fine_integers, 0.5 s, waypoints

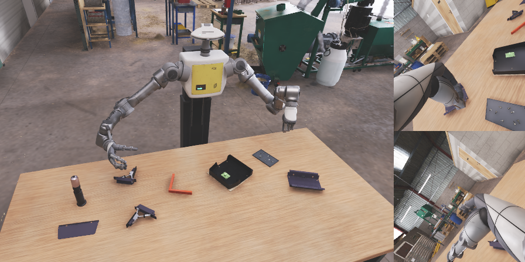R 646 -571 1054, 50 86 4, 86 -51 2, 104, tips 9 -10 133, 25 112 135, 6 112 135, -11 113 131. L 613 322 1018, 0 0 -100, -90 43 0, 0, tips 19 -45 122, 20 -54 123, 7 -48 70, -11 -46 62. Base. Camera 1637 -566 1892, -77 26 -58, 29 96 4
64633,-57142,105376,-15508,-9071,-16223,10370,877,-990,13305,2492,11214,13496,617,11223,13507,-1113,11302,13123,61315,32213,101799,-16766,26537,29,0,1876,-4503,12207,1993,-5427,12260,706,-4772,7017,-1093,-4597,6215,0,0,0

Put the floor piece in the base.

64616,-57031,105438,-15522,-9073,-16217,10356,908,-1010,13339,2496,11218,13521,622,11240,13506,-1117,11319,13119,61305,32323,101777,-16767,26543,4,0,1872,-4875,12097,2076,-5056,12072,693,-4803,6989,-1094,-4581,6144,2616,15102,21
